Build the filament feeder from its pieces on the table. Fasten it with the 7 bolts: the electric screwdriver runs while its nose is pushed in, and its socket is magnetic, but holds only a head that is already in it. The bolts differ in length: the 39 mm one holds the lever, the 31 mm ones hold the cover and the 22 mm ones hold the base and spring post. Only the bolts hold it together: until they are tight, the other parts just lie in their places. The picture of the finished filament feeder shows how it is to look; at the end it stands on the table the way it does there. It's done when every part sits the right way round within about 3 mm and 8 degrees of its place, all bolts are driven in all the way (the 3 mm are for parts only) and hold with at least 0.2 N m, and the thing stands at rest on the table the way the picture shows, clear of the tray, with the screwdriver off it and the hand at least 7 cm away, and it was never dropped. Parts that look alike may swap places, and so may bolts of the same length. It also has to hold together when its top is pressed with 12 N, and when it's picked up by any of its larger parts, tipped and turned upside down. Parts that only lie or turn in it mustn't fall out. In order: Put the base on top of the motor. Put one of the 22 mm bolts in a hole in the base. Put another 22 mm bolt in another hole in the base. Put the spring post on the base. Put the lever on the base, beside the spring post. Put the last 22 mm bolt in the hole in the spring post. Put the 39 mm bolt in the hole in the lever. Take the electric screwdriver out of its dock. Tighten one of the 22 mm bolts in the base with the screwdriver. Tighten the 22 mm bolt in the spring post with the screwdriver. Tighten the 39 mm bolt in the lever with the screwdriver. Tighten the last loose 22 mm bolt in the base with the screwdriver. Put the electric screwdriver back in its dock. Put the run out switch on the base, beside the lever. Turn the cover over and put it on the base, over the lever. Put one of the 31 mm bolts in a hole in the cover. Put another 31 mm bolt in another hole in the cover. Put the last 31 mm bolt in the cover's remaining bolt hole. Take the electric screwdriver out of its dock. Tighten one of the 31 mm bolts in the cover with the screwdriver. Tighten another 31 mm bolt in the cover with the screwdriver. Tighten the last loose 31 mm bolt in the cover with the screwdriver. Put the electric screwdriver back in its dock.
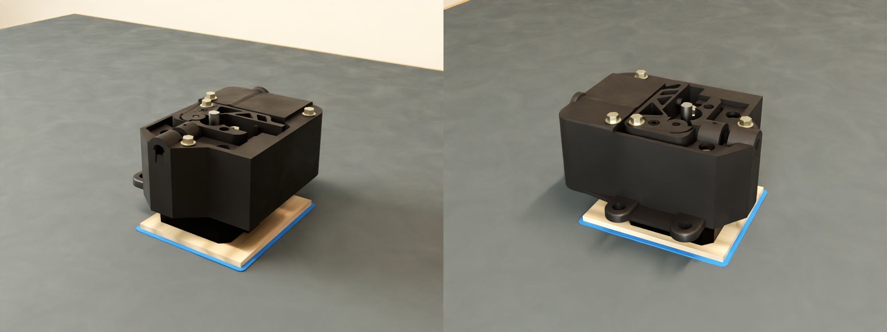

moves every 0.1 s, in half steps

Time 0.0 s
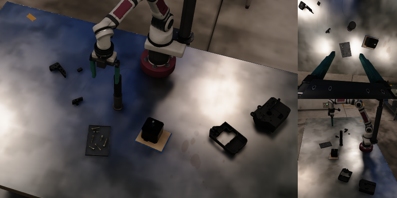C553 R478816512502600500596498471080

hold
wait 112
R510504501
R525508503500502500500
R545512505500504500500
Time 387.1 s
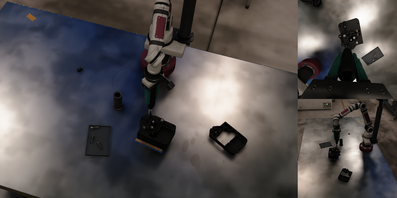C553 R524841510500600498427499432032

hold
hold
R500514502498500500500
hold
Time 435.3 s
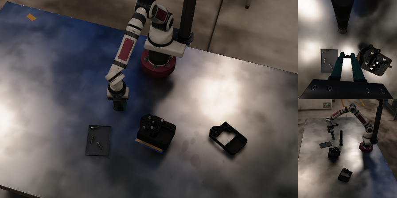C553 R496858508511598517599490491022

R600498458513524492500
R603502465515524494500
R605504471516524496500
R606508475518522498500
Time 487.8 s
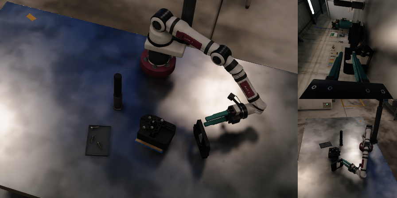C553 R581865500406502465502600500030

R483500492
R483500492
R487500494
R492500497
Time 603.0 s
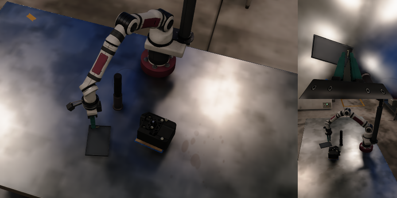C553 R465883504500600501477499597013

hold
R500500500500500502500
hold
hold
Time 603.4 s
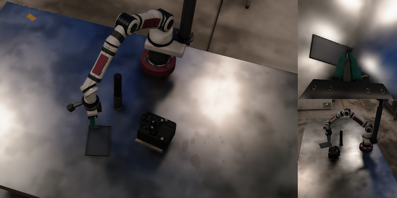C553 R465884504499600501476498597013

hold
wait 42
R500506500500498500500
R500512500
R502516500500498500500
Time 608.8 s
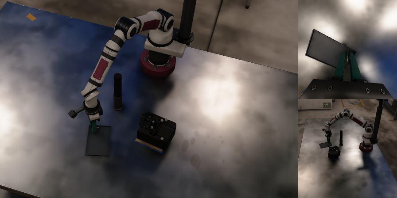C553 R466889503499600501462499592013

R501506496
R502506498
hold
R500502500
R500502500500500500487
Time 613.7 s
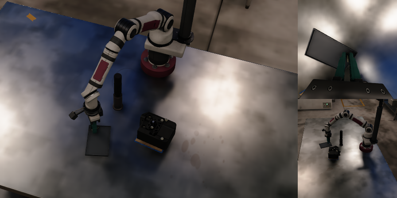C553 R466890502499600501461498592011

R500498500500516500500
R500498500500524500500
R500500498500528500500
R500500498500530500500
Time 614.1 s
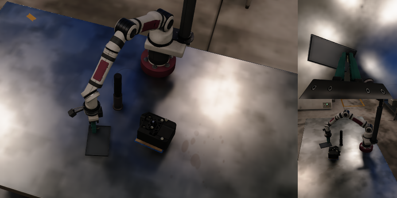C553 R466890502499600501479498598011

R500500500500532500500
R500500500500530500500
R500500498500524500500
R500502498500516500500
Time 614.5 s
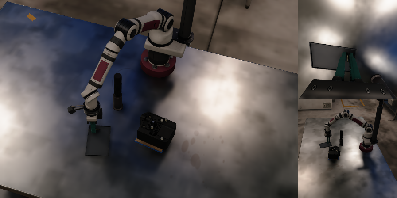C553 R466890501499600502499498600011

R500502500500508500500
R500502500500504500514
R500500500500502500507
hold
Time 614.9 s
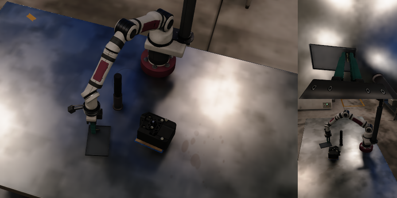C553 R466890501500600502502498600018

hold
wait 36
R500500500500498498500
R498500500500496496500
R498500500499494494500
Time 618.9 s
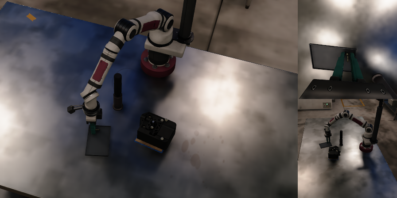C553 R466890501501600501500499600018

R498498500501492492500
R496496500501492490500
R496496499499490490500
R496498499499490490500
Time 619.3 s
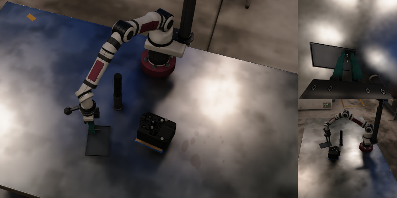C553 R465889501508600502494499600018

R496502500501494492500
R498504500501496496500
hold
R500502500
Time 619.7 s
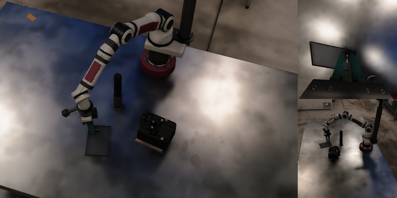C553 R465889501511599503490498599018

R500502500500500500482
hold
hold
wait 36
R500500500
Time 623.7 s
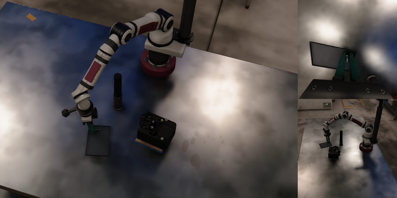C553 R465890501511599503490498599011

R500494500
R502488500498500502500
R508478501499498508500
R518470502498494516500
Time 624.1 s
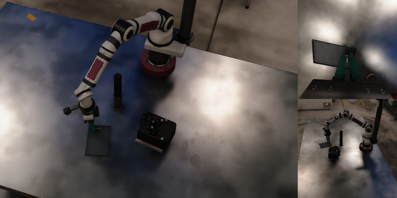C553 R466886501507600502489499599011

R532466502497490527500
R542466501496488535500
R547468502495488539500
R549470502495488539500
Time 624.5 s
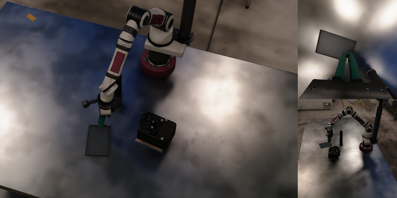C553 R475879502480598497480499598011

R548472500494486537500
R542476501494488533500
R540478499492490531500
R540476499490490531500
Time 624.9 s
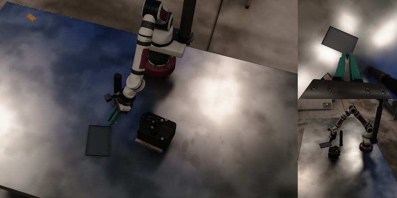C553 R484874502457589488471499596011

R542472499488490536500
R546470498487488538500
R554466495483486542500
R562460494480484547500
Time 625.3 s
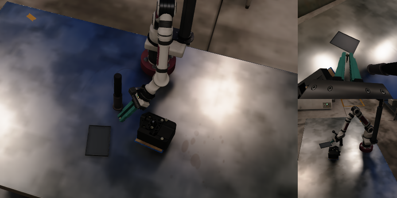C553 R495867502434570473462500593011

R568456494478482551500
R572454495476482551500
R570460495474482548500
R560468497475486541500
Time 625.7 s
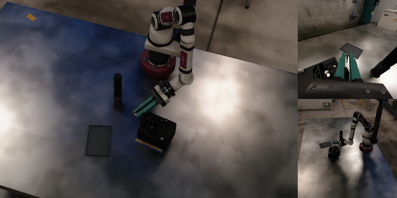C553 R510858502420537452449502586011

R544482497482490530500
R528494499489494522500
R514504500
R504508500499498504500
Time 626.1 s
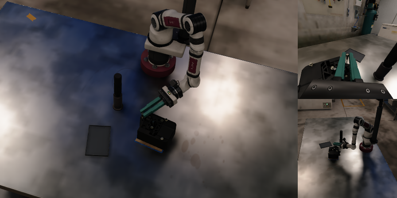C553 R516857501418523447446501584011

R500506500
hold
hold
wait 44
R502504500
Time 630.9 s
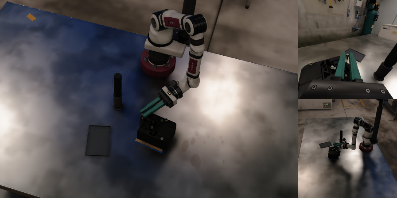C553 R516858501419522446445501584011

R508508499
R508510497
R502508498
R498504498
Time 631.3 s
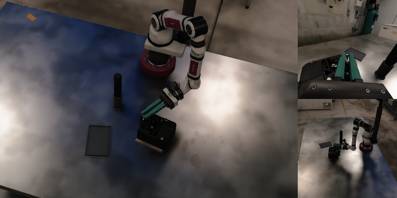C553 R517859501419522446445501584011

R498504498
hold
R498502500
R498502500
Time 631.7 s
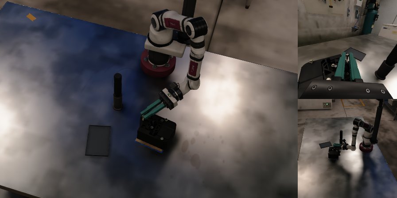C553 R516860501419522446445501584011

hold
R500502500
R500502500
R500502500
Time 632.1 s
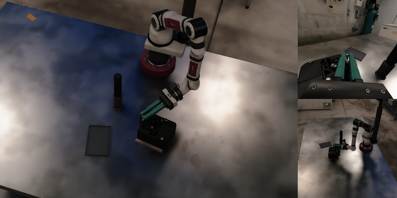C553 R516860501419522446445501584011

R500502500
R500502500
hold
hold
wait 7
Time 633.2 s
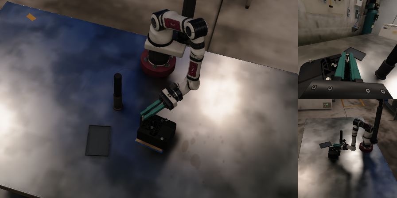C553 R516861501419522446445501584011

hold
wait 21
R500500500498502500500
R500502500496502499500
R498504502494502499500
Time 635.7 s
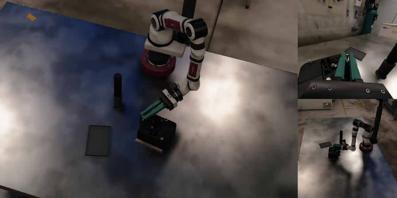C553 R516861501418522447446503584011

R498504502494500499500
R500504500496500499500
R500508500
R500510500
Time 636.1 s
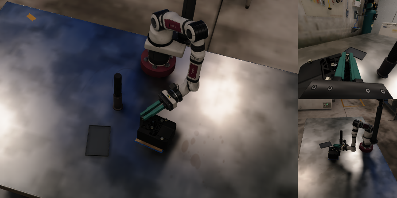C553 R516862501418521446446506584011

R500510500
R500510500
hold
R500504500
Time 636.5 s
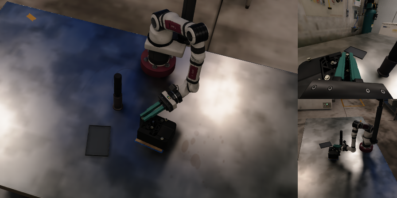C553 R516864501418521446446506584011

hold
R500502500
R500502500
hold
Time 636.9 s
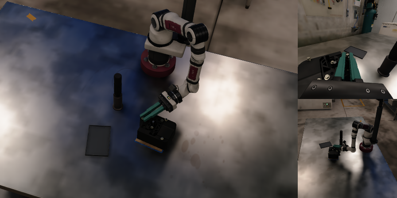C553 R516865501418521446446506584011

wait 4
R500500500500500500514
R500500500500500500504
hold
hold
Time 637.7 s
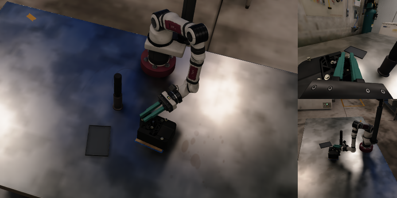C553 R516865501418521446446506584015

hold
hold
hold
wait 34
R502500502
